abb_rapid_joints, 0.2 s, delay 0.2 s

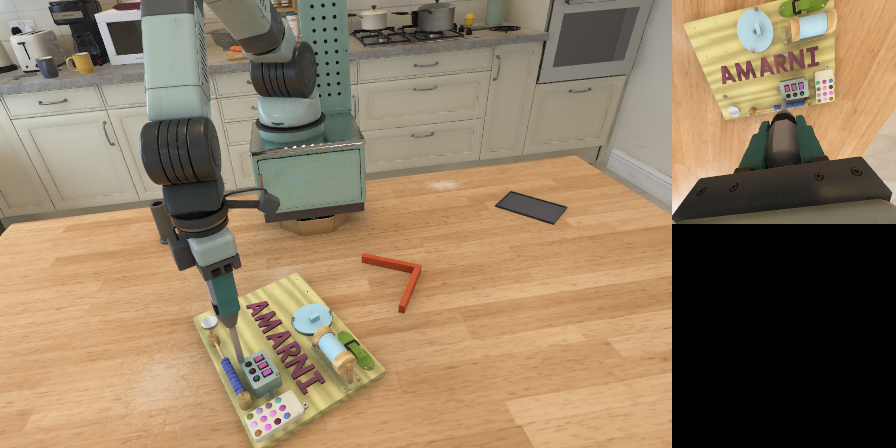R joints 26 42 15 100 -16 40 64, 486 -158 179, 1 -1 -100, 91 42 0, 34. Camera 945 -31 575, -84 8 -54, 13 99 -7
MoveAbsJ [25.6,42.0,15.1,100.1,-16.2,39.6,63.6], vmax, fine, tool0;
g_MoveTo 34.0;

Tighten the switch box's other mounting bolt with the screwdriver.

MoveAbsJ [26.3,40.2,16.1,100.1,-15.9,41.6,61.4], vmax, fine, tool0;
g_MoveTo 0.5;
